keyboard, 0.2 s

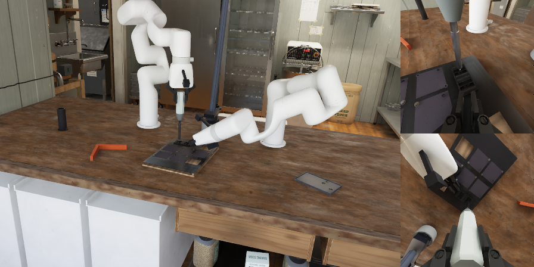R -68 369 1440, 1 100 0, -96 1 -29, 34. L 5 558 1393, -59 55 59, 70 0 71, 12. Camera 604, 2 35 94, 100 -5 0

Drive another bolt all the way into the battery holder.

R> f5 s1 x34 L> f2
